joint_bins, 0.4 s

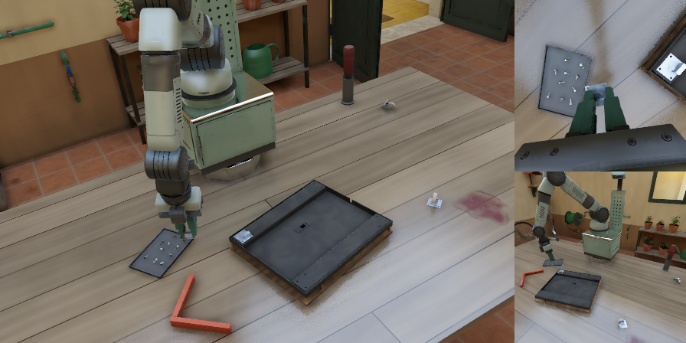R joints 31 46 -4 115 5 30 -9, 320 -253 92, -16 9 -98, 51 86 0, 17. Camera 1191 -469 869, -73 35 -58, 48 87 -9

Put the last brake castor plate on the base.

84 125 132 134 123 126 145 0
